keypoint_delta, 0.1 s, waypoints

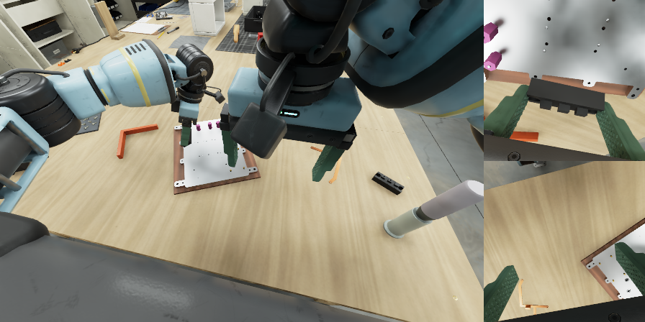R 46 205 155, 0 100 1, -98 0 21, 110. L -179 395 419, -32 94 -15, 18 -9 -98, 76. Base. Head 12 52. Camera 490, 0 79 61, 100 0 0

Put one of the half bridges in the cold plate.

R500501500500499499500499499 L582531509431466504426454486 E495499
